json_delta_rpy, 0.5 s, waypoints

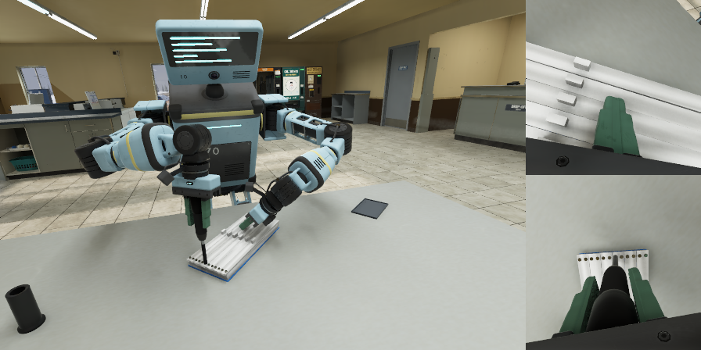R 568 -108 158, 9 -6 -99, -58 -81 0, 34. L 423 28 41, -44 -57 -69, -78 63 -2, 0. Base. Camera 1173 -84 474, -92 23 -32, 25 97 -4

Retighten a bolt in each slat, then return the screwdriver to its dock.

{"right": {"position": {"x": -18.7, "y": -19.0, "z": 7.0}, "rotation": {"roll": -0.2, "pitch": 0.1, "yaw": 0.0}, "grip": 0.00}, "left": {"position": {"x": -9.0, "y": -7.4, "z": 3.6}, "rotation": {"roll": 0.2, "pitch": -0.1, "yaw": 0.0}}}
